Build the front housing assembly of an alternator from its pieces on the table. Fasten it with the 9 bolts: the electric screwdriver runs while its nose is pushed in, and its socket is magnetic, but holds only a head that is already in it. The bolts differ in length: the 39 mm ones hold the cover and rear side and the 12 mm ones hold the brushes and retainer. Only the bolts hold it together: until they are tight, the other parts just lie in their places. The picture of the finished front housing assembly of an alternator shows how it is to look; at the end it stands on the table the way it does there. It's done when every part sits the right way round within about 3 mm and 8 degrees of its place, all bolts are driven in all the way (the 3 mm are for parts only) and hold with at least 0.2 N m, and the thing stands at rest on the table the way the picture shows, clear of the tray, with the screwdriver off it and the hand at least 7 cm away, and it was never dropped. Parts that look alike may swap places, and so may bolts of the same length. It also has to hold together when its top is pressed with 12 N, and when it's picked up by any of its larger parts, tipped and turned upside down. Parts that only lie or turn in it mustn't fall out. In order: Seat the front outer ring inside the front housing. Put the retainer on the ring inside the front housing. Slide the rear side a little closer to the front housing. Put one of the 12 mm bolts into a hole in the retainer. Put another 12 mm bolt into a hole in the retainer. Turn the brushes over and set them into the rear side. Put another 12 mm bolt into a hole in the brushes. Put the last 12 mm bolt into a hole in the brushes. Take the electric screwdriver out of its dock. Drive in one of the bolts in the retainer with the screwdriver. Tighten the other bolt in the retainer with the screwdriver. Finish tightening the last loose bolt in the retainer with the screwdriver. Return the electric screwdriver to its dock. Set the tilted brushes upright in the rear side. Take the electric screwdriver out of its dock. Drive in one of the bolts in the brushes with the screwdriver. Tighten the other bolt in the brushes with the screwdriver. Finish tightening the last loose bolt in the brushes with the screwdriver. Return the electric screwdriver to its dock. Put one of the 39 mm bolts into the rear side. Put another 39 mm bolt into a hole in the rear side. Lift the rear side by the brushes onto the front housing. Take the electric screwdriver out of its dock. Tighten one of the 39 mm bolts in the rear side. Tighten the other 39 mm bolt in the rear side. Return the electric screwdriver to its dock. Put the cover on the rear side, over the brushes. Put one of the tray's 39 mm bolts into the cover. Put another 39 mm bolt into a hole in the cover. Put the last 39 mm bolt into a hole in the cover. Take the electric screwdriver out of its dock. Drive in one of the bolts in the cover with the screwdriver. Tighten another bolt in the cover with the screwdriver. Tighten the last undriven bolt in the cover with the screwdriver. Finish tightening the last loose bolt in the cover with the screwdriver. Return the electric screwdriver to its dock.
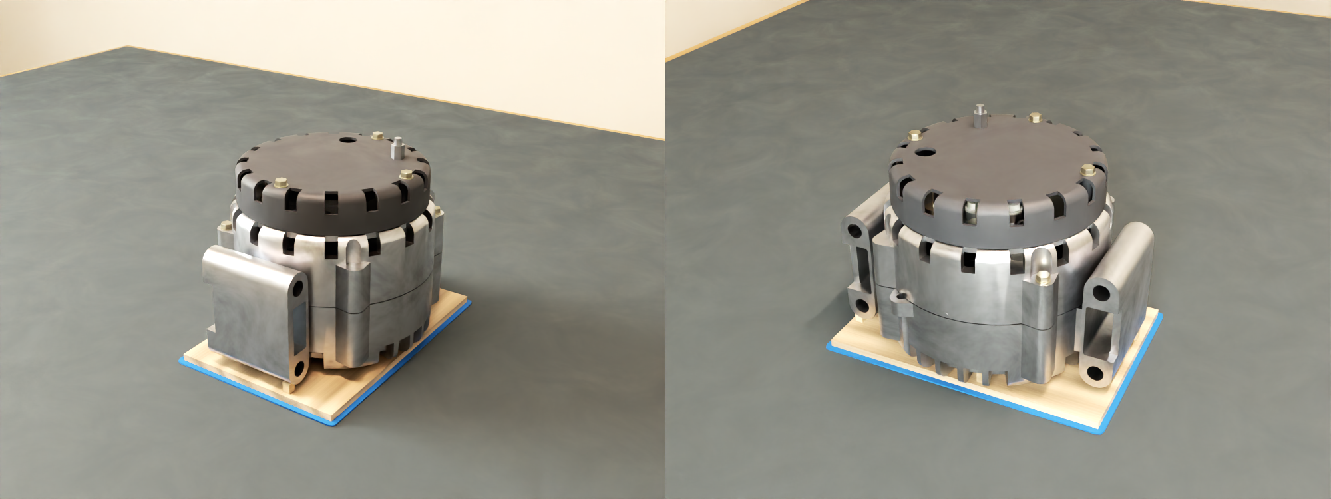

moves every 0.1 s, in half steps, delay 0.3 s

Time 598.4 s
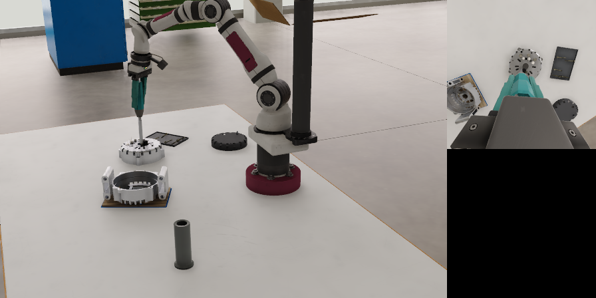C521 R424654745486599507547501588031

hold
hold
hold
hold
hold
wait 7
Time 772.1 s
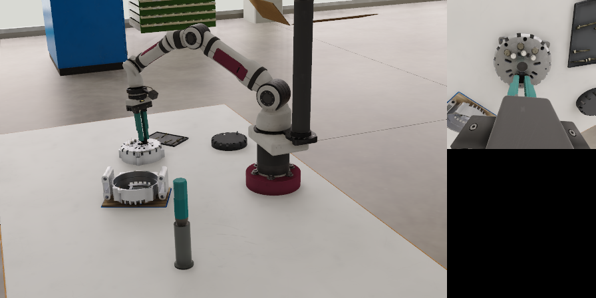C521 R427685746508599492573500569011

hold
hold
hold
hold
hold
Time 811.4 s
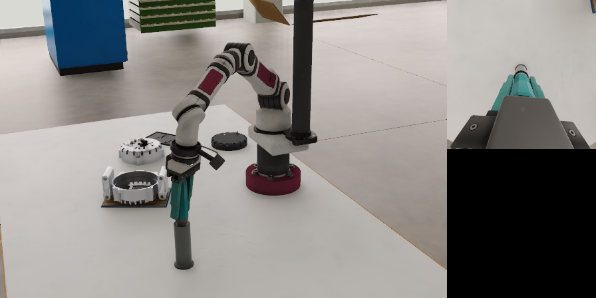C521 R469668573487599508551500586031

R501464501
R501448499
R501436499
R501422499
R501412499
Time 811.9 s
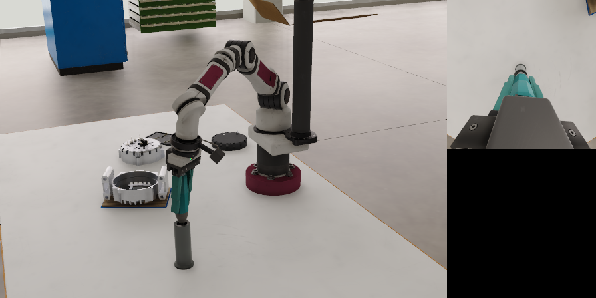C521 R470661574487599508551500586031

R501416499
R499428501
R499450501
R499470501
hold
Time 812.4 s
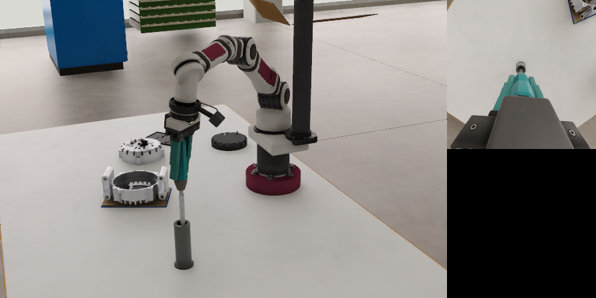C521 R470640573487599508551500586031

R500496500
hold
hold
hold
hold
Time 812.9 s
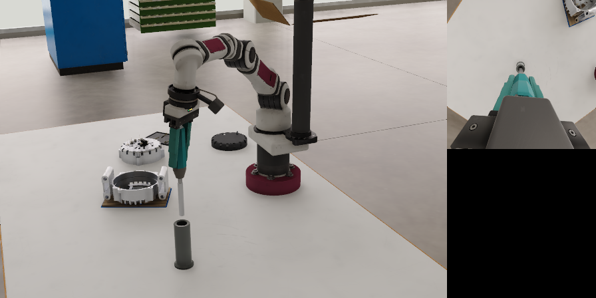C521 R470636574487599508551500586031

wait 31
R499498501
R492498510
R483498523
R470496544
R460494563
R457492580
R456490589
R455492593
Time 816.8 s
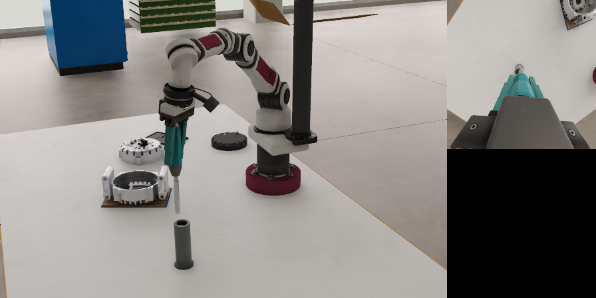C521 R465636581487599508551500586031

R454496596
R457496598
R460496599
R463498599
R464500600
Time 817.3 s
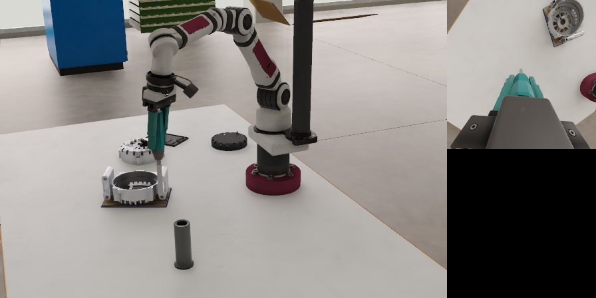C521 R453635605487599507551501586031

R468500599
R471502602
R474502602
R475502601
R475502601
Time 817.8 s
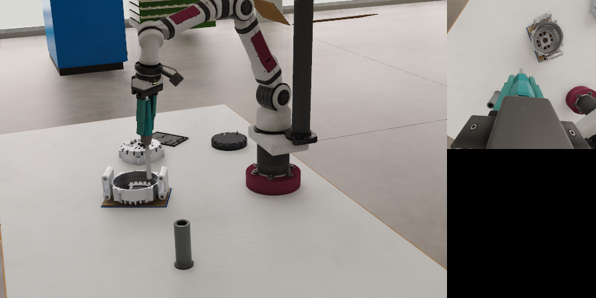C521 R443636635487599507551501586031

R475502604
R475502604
R477504602
R475508601
R473508598
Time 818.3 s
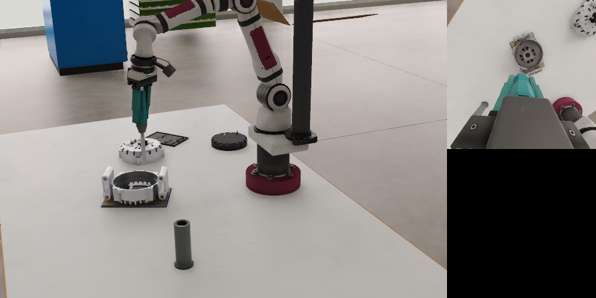C521 R437637660487599507551501586031

R473510598
R473514598
R477514599
R481514601
R484514604
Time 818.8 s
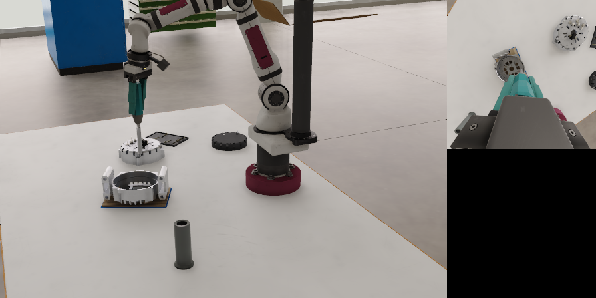C521 R430640689487599507551501586031

R487514604
R489514604
R491514603
R494512603
R497512603
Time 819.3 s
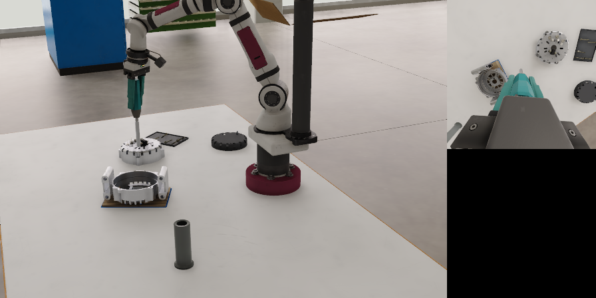C521 R426645717487599507551501586031

R500512598
R502512588
R502508568
R503504548
R501502528500500500500
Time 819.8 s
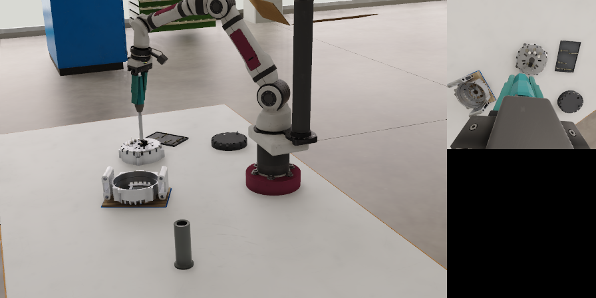C521 R426648741487599507551501586031

hold
hold
hold
hold
hold
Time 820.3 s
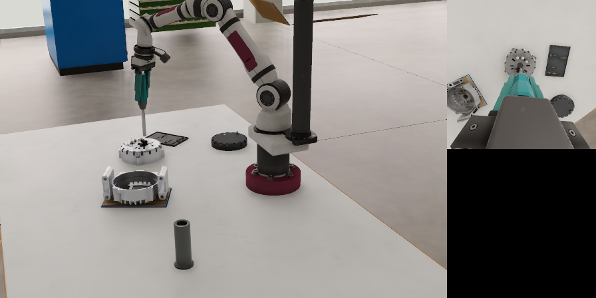C521 R427649750486599507551501586031

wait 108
R507502499
R511506498
R509510498
R506510500
R504508499
R501506499
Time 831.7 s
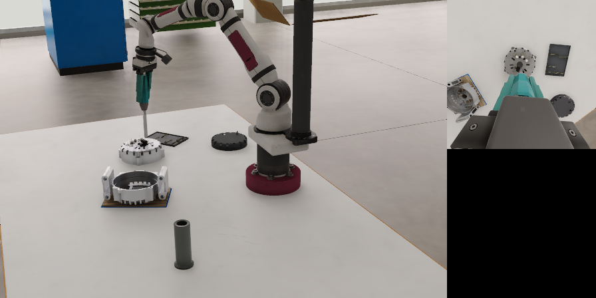C521 R428651750486599507551501586031

R500504500
R500502500
R501502499
hold
R500500500
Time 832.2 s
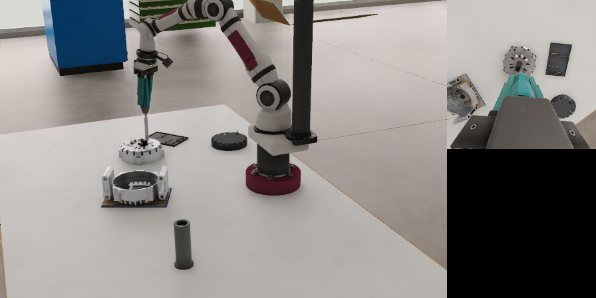C521 R429653750486599507551501586031

hold
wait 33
R497498500
hold
hold
hold
